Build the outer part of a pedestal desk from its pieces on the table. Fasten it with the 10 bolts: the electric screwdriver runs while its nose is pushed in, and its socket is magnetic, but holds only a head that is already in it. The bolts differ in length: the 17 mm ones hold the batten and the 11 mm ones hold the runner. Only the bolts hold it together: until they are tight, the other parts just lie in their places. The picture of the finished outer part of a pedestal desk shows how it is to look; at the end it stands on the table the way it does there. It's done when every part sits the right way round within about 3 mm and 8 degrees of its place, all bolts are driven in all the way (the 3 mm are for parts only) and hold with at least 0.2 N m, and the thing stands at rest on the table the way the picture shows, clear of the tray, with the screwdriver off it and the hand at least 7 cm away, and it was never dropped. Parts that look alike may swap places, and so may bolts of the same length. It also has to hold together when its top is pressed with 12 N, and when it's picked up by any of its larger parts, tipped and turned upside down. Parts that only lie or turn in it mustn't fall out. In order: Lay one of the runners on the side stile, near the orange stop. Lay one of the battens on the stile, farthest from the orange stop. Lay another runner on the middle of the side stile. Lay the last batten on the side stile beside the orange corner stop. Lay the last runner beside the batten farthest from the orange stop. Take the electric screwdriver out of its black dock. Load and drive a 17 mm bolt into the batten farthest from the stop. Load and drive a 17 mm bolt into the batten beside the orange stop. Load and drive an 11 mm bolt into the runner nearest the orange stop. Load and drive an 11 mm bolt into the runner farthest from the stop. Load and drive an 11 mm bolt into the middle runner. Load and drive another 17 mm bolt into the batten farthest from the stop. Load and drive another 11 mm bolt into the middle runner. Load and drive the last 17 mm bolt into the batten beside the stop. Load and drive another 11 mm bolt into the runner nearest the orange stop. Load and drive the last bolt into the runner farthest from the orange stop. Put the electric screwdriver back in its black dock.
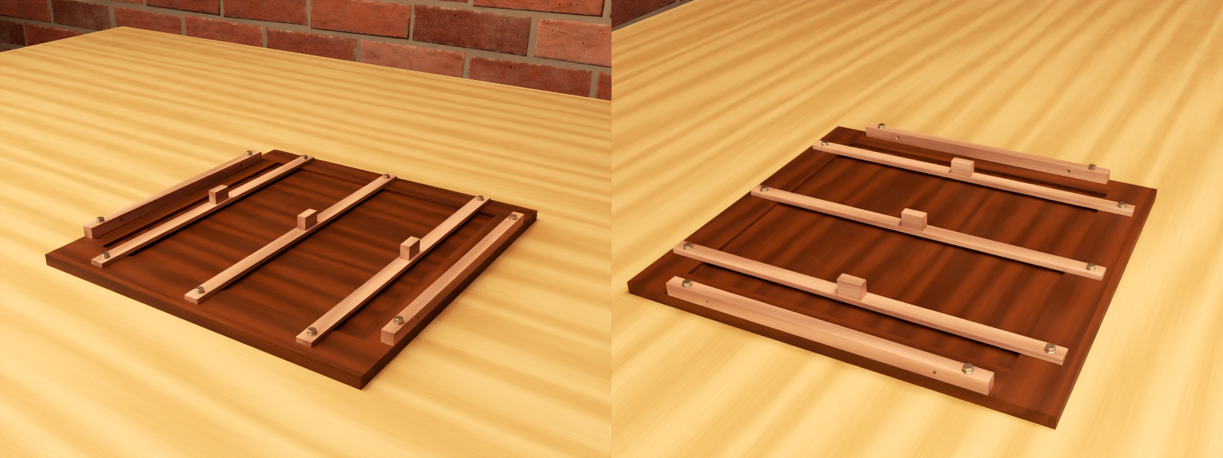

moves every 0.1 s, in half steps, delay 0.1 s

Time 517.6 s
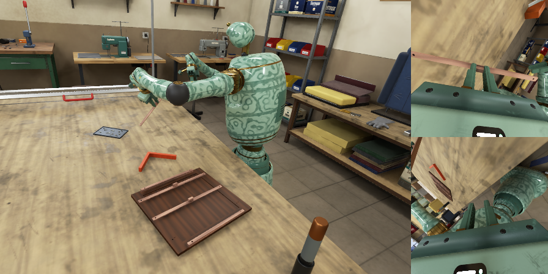C527 R491604627511570430520568571021e542600695 L444612565523578558544438565016e480569482

L522510399480466478500
L521510402481464480500
L521510402481464480500
L521508400481464480500
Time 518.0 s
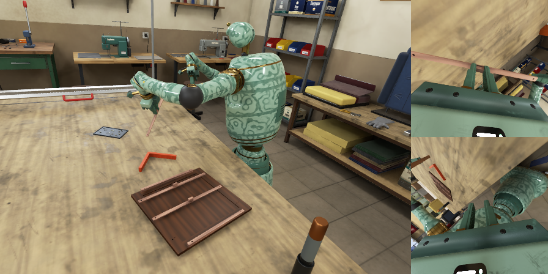C527 R491604627511570430520568571021e542600695 L448615543521582553516444581016e493568472

L520506398481464482500
L522506399482464484500e560498472
L522508399482462484500
L521506402482462484500
